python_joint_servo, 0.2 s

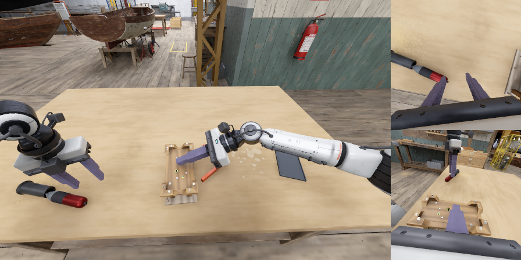R joints 66 40 -85 96 -53 39 -68, 445 41 855, -5 88 -47, 100 5 0, 0. L joints 71 75 -72 121 -96 90 66, 383 337 855, 5 0 -100, 35 -94 2, 62. Torso joints 306. Base. Camera 153 -3 1281, 73 -2 -68, -3 -100 0
right.servo_j([1.145, 0.692, -1.485, 1.668, -0.933, 0.684, -1.190])
right.gripper.move(0.000)
left.servo_j([1.241, 1.308, -1.263, 2.110, -1.681, 1.569, 1.148])
left.gripper.move(0.062)
torso.move(0.306)
base.move(0.000, 0.000, 0.000)

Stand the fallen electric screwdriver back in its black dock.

left.servo_j([1.237, 1.318, -1.267, 2.133, -1.733, 1.604, 1.308])
